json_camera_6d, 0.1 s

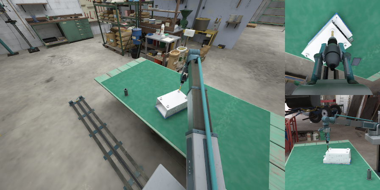R 375 -144 869, -1 70 72, 97 17 -16, 29. Base. Head 44 46. Camera 811, 0 -70 -72
{"arm": {"position": [0.375, -0.144, 0.869], "rotation": [0.232, -0.695, 0.680, 0.973, 0.171, -0.156], "gripper": 0.029}, "base": [0.000, 0.000, 0.000], "head": [0.762, 0.802]}

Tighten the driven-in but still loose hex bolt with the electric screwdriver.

{"arm": {"position": [0.375, -0.142, 0.870], "rotation": [0.232, -0.695, 0.680, 0.973, 0.171, -0.157], "gripper": 0.000}, "base": [0.000, 0.000, 0.000], "head": [0.762, 0.802]}
